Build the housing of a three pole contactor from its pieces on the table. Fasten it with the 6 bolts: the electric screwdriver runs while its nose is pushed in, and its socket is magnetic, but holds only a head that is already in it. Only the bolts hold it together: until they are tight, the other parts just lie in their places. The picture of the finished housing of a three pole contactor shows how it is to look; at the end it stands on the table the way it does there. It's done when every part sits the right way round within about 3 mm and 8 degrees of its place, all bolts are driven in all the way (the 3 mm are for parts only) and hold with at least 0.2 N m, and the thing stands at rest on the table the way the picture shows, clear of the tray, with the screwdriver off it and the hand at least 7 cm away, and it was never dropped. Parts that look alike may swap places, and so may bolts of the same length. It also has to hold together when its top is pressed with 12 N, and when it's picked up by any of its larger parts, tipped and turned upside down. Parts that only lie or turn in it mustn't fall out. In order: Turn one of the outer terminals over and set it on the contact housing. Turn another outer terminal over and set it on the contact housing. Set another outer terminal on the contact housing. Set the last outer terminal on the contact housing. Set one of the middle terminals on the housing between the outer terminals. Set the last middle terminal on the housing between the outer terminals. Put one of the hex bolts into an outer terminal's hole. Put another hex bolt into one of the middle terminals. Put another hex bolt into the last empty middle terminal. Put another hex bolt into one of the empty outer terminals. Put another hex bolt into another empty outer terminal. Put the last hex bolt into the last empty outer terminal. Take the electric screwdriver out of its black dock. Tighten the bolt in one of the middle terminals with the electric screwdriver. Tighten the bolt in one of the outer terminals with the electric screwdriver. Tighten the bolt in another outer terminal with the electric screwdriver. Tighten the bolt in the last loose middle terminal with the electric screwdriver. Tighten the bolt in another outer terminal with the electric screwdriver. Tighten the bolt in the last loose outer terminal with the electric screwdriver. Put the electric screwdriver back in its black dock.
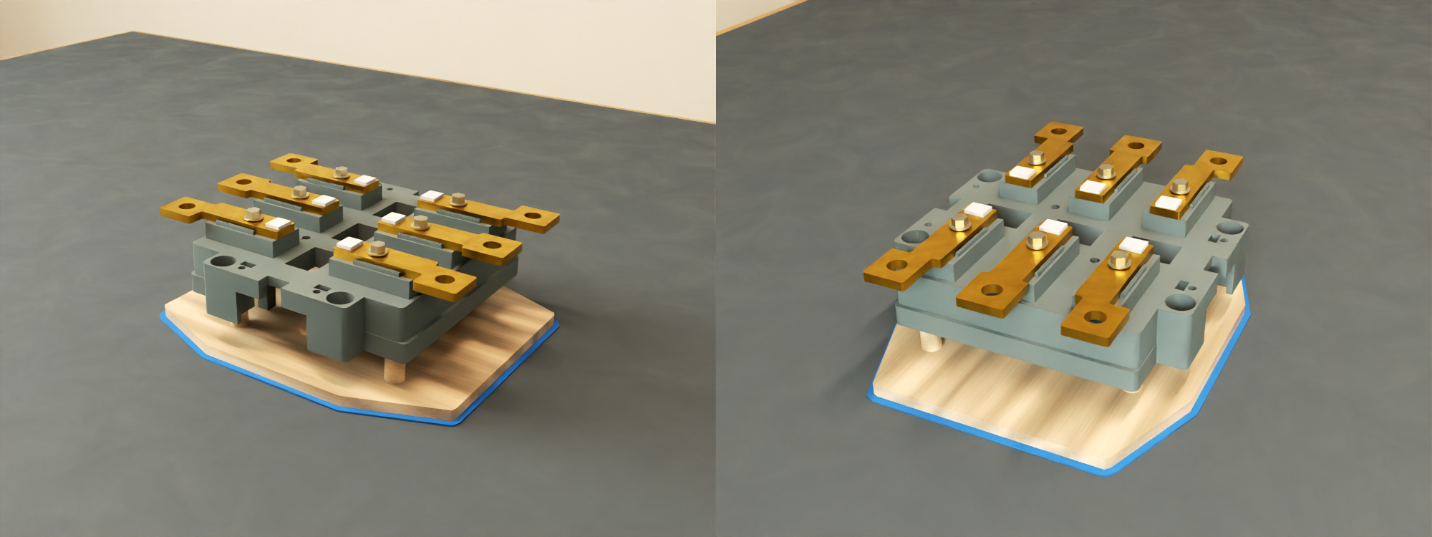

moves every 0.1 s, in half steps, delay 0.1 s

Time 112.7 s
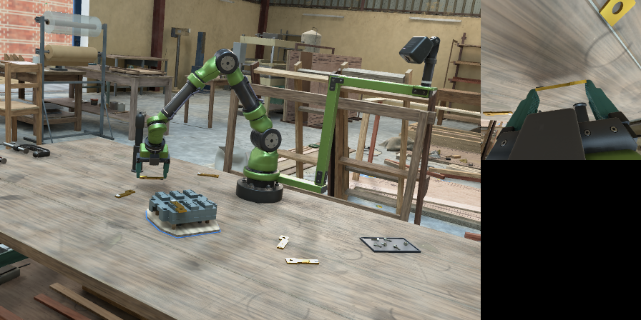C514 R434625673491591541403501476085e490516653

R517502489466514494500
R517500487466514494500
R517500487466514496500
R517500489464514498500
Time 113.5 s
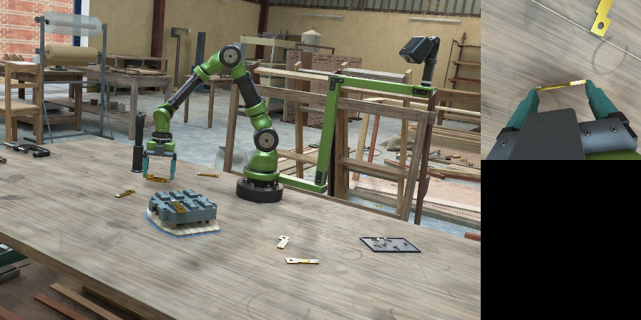C514 R441625667500599487400500499085e494511672

R511500487466514502500e501500518
R513498487464512502500e499502516
R513500489466512502500
R513506489470512502500
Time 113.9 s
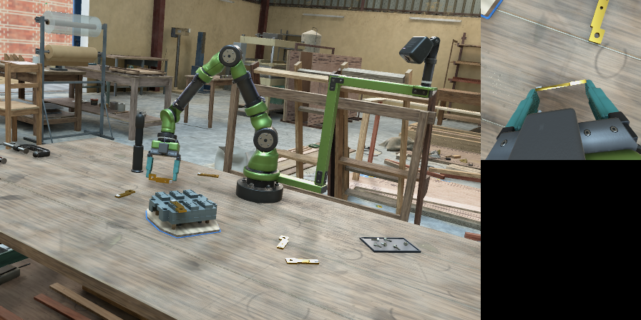C514 R444625665496592462400500509085e494511676

R508512492476510503500
R504518496484506503500
R502516498492502502500
R502508498
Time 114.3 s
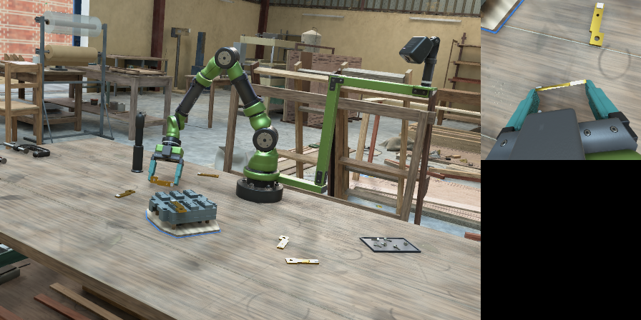C514 R445628664493587450401500514085e490514678

hold
hold
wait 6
R500504500e495502490
R500508500
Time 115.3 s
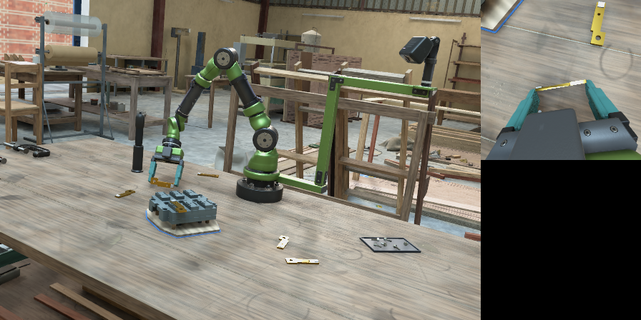C514 R445629664493587450401500514085e489514677

R500508500502500500500
R500508502e493504488
R500508500
R500508498
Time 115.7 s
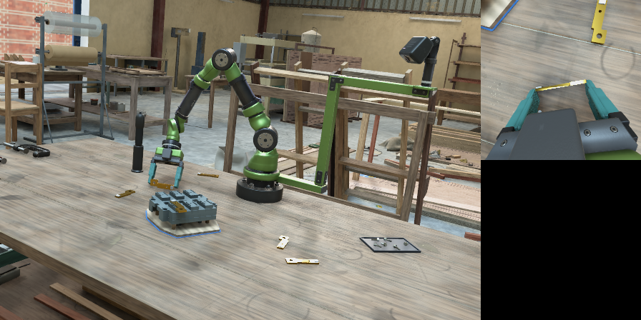C514 R445630664493587451401500514085e488515676

R500508500e491506489
R500508500
R500500500e502498506
hold
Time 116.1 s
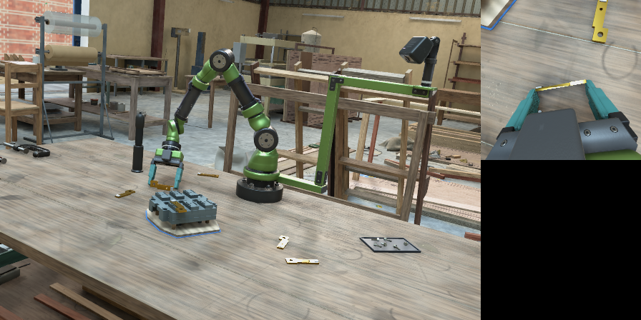C514 R445631663493587451401500514085e487515674

hold
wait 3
R500500500500500500514
hold
hold
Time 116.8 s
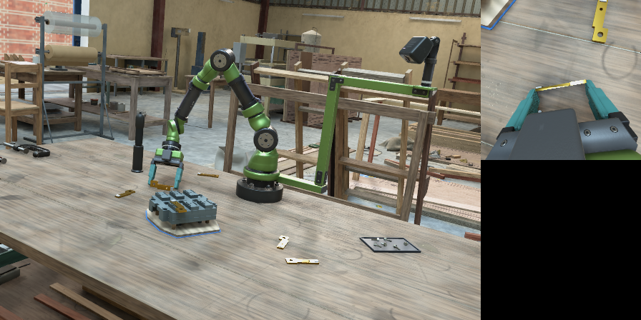C514 R445631663493587451401500514085e487515675

hold
hold
R500500500504500500500
R500500500508500500500
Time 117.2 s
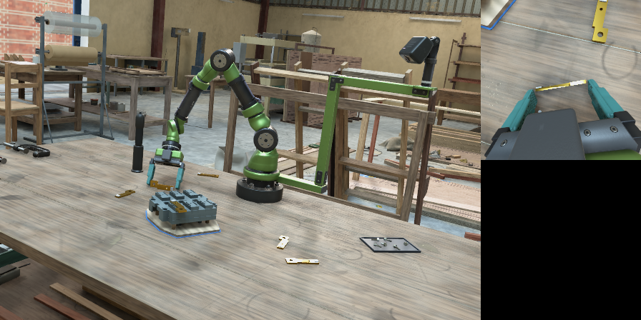C514 R445631663493587451401500514094e487515675

R500498500514500497500
R500496500522500495500
R498496498528500496500e517490451
R498498498532500496500
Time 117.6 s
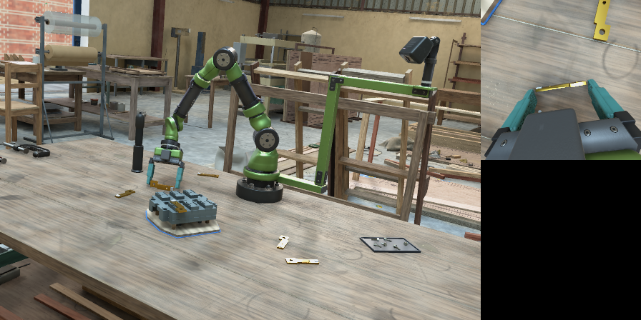C514 R445631663495593464401500514094e490514670

R498500498536500496500
R500500498536500496500
R500500498534500494500
R500502500534500494500
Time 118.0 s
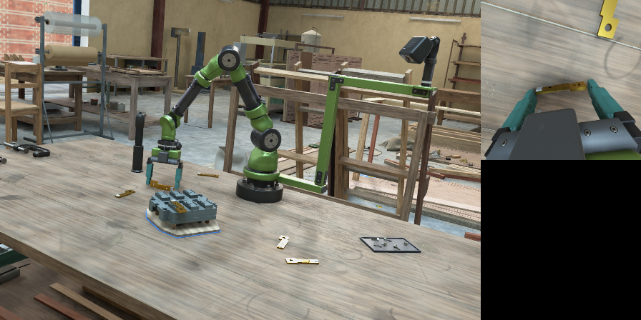C514 R445630663498599489401500513094e493513658

R500500500536500494500
R500498498536500496500
R500496498534500496500
R500496500534500494500
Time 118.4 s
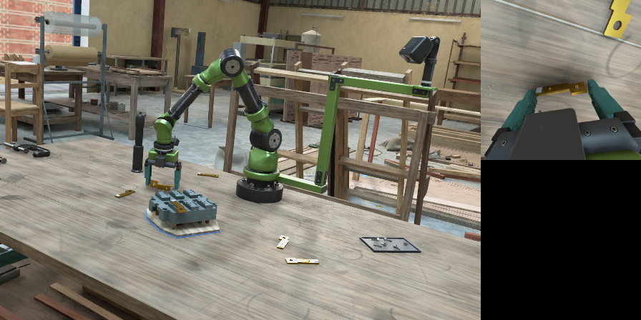C514 R445630662502598519401500513094e496517641

R500496500536500494500
R500496500536500496500
R500496498534500496500
R500496498534500494500
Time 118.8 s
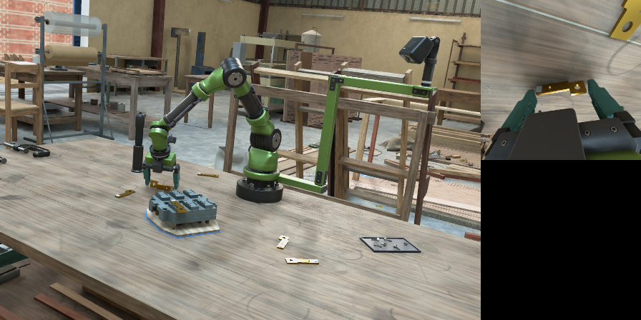C514 R445629662505591542401500513094e498523630

R500496498534500494500e510552438
R500494498536500496500
R500496498536500496500
R500498500534500496500
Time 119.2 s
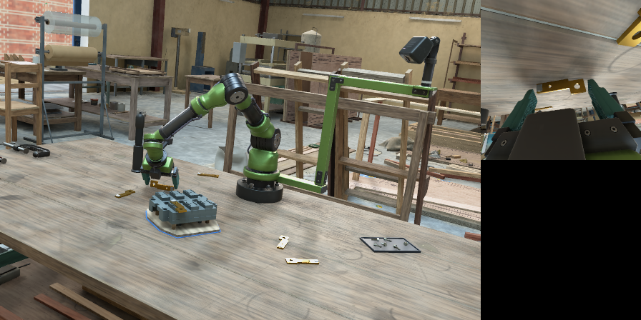C514 R445628662508576565401500513094e500534617

R502500500534500494500
R500500500534500494500
R500502500532500496500
R500504500530500496500
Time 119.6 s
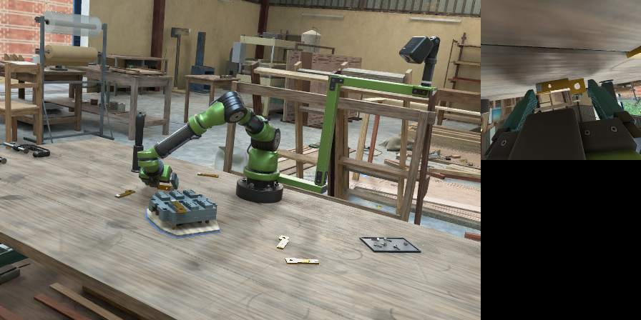C514 R445628662511556582401500513094e500547608

R500506500522500495500
R500504500514500497500
hold
R500500500502500500500
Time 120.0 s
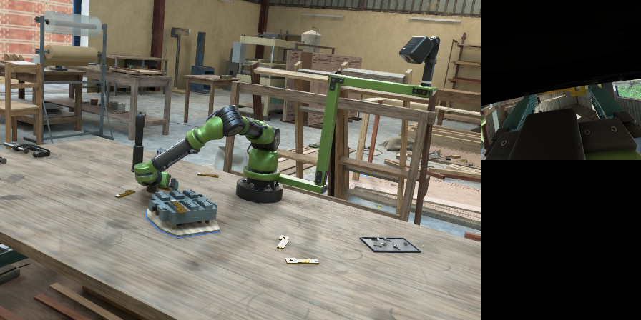C514 R445629662512543589401500514094e499557604

hold
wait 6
R500502500
R502506502
R502506504
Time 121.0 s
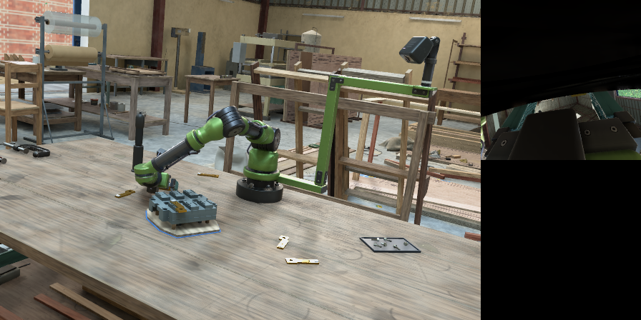C514 R445629662512543590401500514094e499557604

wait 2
R500500500500500500460
R500500500500500500460
R500500500500500500460
hold
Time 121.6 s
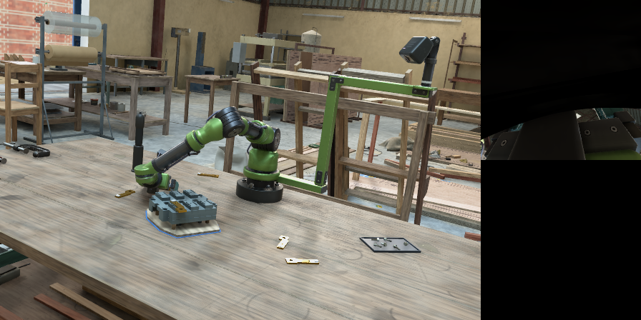C514 R445630662512543590401500514087e499557604

R500500500500500500490
R500500500500500500490
R500500500500500500490
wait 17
R502496500
R502484500
R502468494496504502500
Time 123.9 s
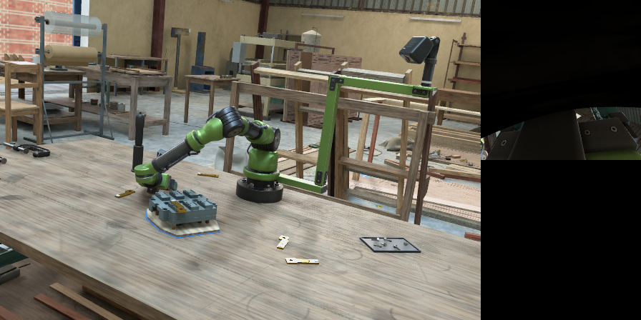C514 R445629662512543590401500514085e499557604

R507454482486510503500
R512454471478514505500
R516464465472516504500
R518476463470516506500e513448523
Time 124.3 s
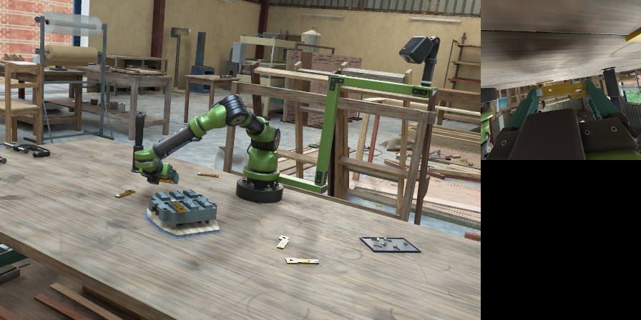C514 R447621659517552584402500520085e501547607

R518482461469518508500
R518484459469518510500
R516484461469518510500
R516482461471518510500
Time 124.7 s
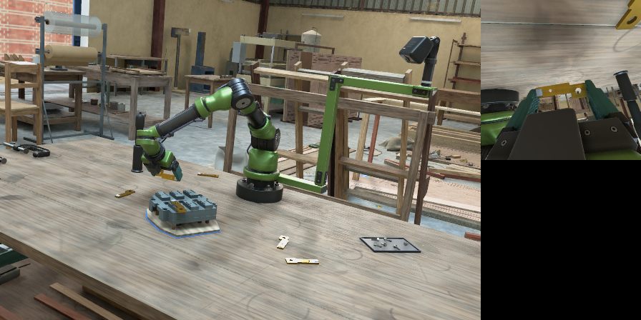C514 R451616649523573564406500534085e505533615

R518480461471518512500
R516480459471518514500
R518484461471518514500
R518486461471518514500
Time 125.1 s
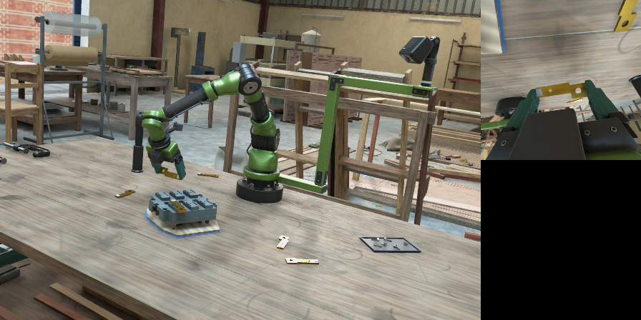C514 R455612640522588543411499546085e511523622

R518488461473518516500
R518490463475518519500e540466530
R520492463473518518500
R520492463473518518500
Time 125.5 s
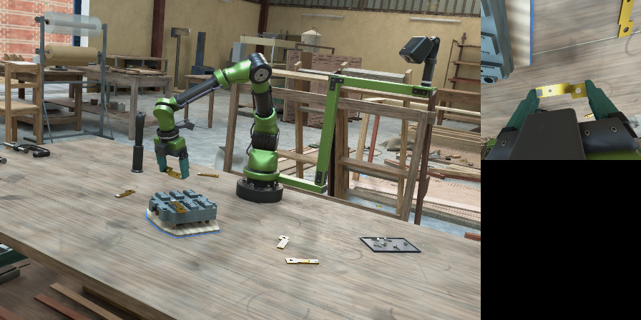C514 R459610633516596524418499557085e517517627

R520492463475518521500
R522494463477516521500
R524496463477516521500e545474547
R524496463477518523500
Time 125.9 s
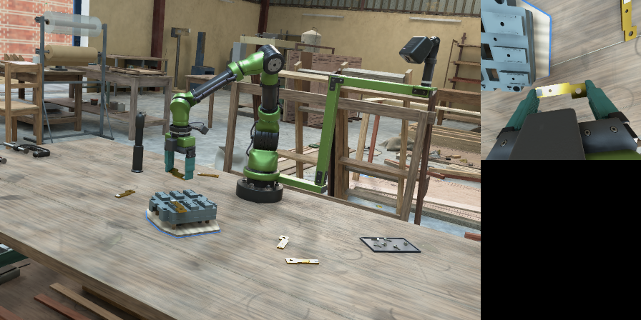C514 R464608624500600501427499569085e529508640

R524496465479518523500
R522496469481516521500e524480562
R517498477487512517500e504482562
R513500485491510514500e471482578
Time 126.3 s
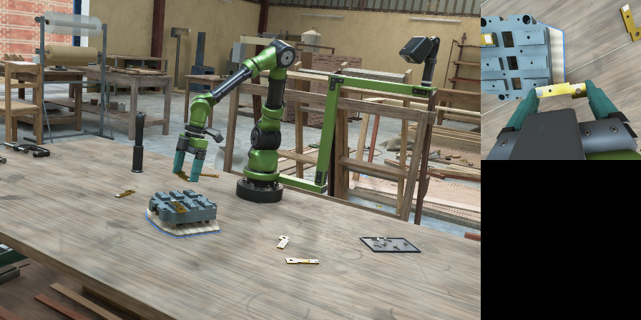C514 R469607617485598488436500577085e534504649

R511498485491508512500
R511500479489510515500
R513508475487514519500
R515516477485512517500
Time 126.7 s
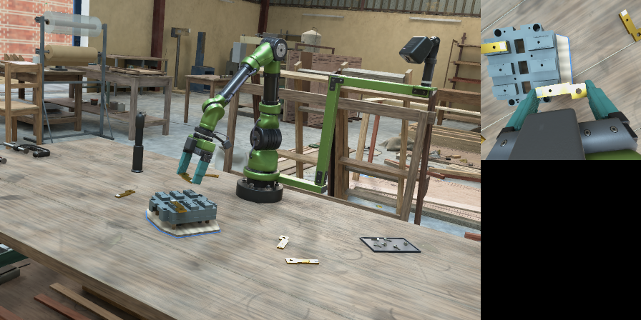C514 R471607613473595482441499581085e528502665

R511524487491506510500e516502469
R502524494496504504500
R498514500
R500504500500500500500
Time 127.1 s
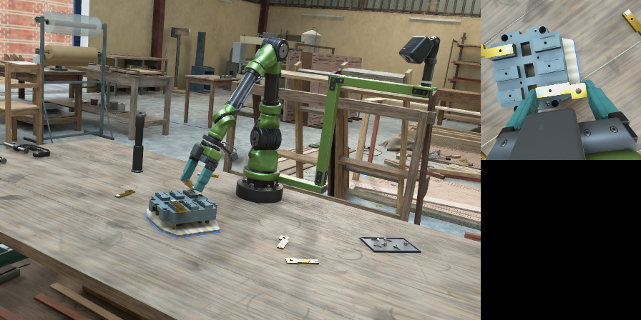C514 R474612609464590477446500584085e530502660

hold
hold
hold
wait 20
R500502500
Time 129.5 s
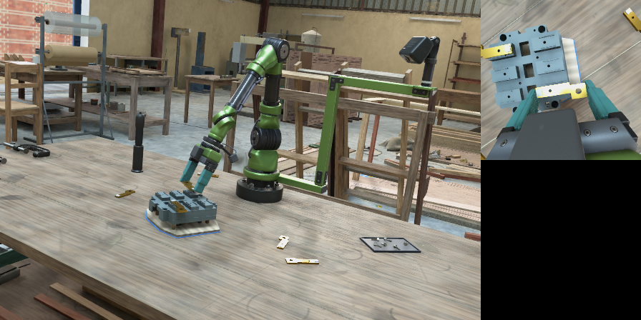C514 R474612609464590477446500584085e530502659

R498506502
R498510502
R500510500
R502508500
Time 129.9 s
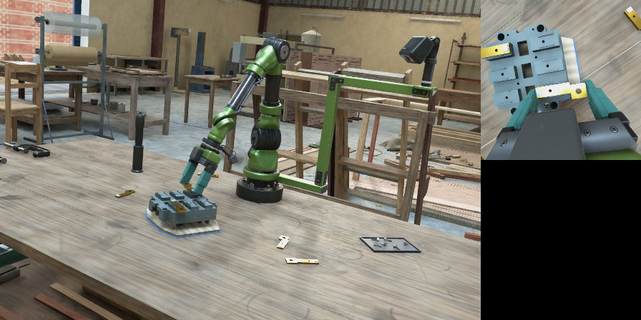C514 R473614610464590477446500584085e531503657

R500508500
R498508500
R498504502
hold
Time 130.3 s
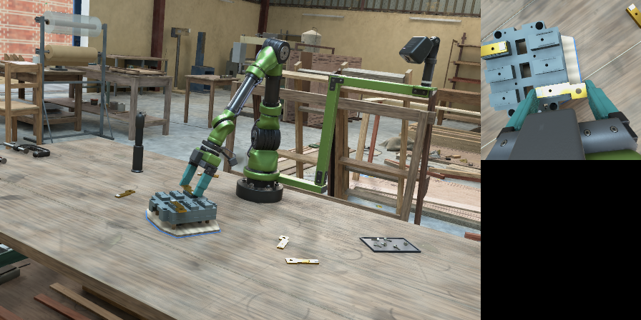C514 R473616610464590477446500584085e530503655

hold
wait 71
R498500500500500500514
hold
hold
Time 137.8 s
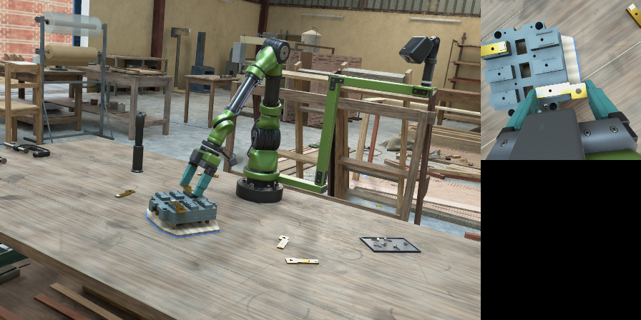C514 R473616610464590477446500584085e530503655

hold
R500500500
R502488500
R500476500500500500496
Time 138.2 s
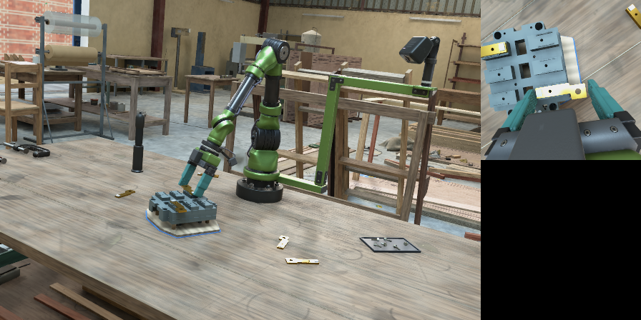C514 R473615610464590477446500584094e530503657

R478464497502498498500
R452458491504494496491
R437466488504492494500
R429480484504490492500
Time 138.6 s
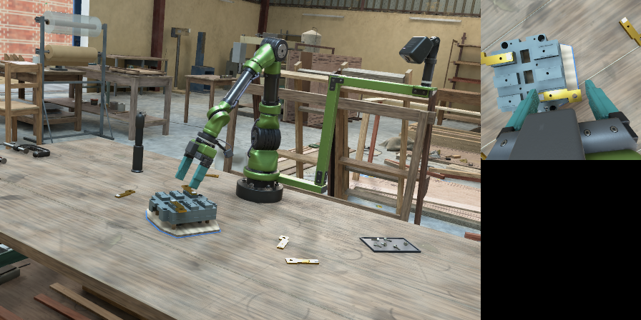C514 R466607609466591478444499583085e528502658

R423488482504488492494
R411490483506486492500
R401488482507486490494
R395486480507486490500
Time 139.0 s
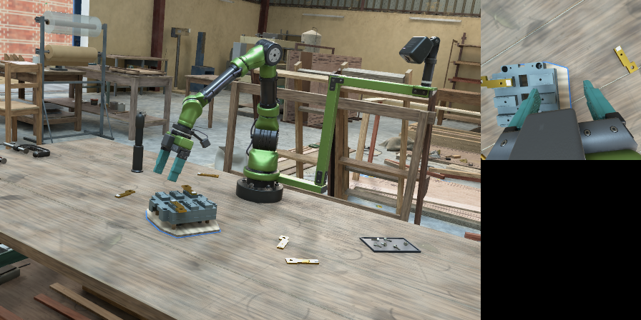C514 R451605605473594479438500579079e522506647

R393486484508486492493
R394490492510484493500
R401496508511482491490
R420510539513480489500
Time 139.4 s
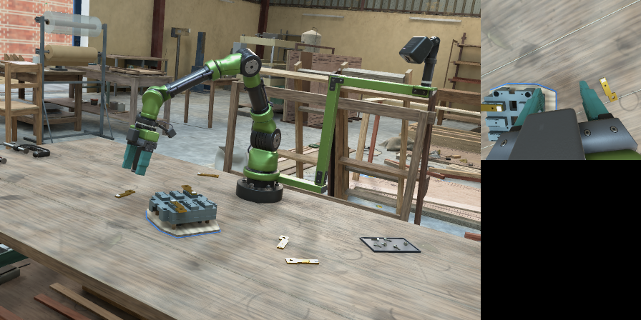C514 R427602602483597483430499571066e505516635

R442524569513480489494
R475532587513482491500
R502536596510484493494
R516538599510486493500
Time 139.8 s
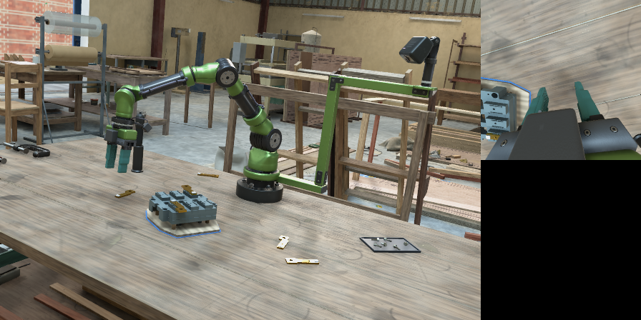C514 R415606616493599491420500560050e490524636

R518540597510486495496
R513546585508488496500
R508550565506492496500
R504544534504496496500
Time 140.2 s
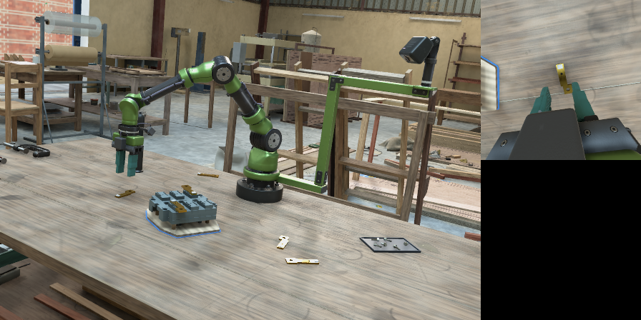C514 R418617638499600498414500551040e487523642

R501532512
R500516502502500500500
hold
hold
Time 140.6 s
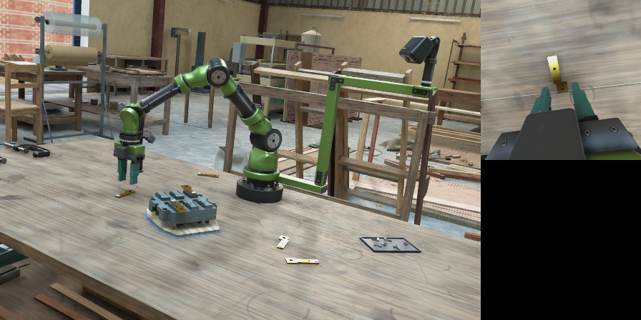C514 R419623641500600500413500550040e485525642

hold
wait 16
R502508506e500504494
R505520512
R507532516
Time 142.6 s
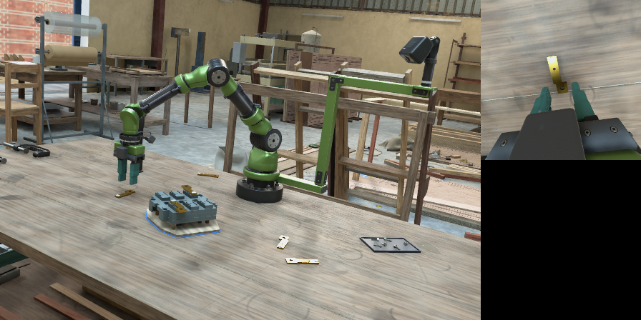C514 R419624641500600500413500550040e485525641

R505540516500502500500
R505536510
R504524504
R502512500
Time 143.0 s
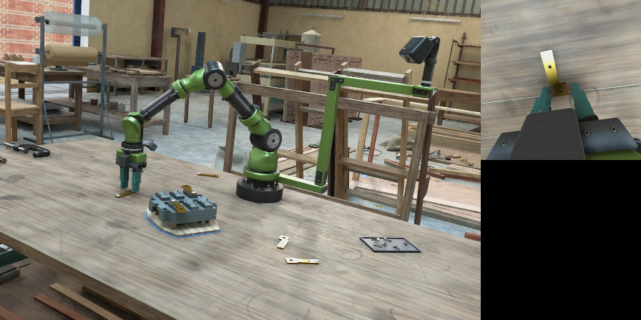C514 R420632644500600500414500551040e482528641

R500504500
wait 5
R500500500500500500460
hold
hold
hold
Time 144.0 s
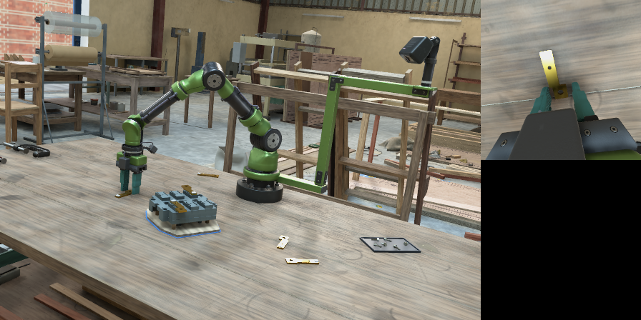C514 R420633644500600500414500551040e482528641

hold
hold
hold
hold
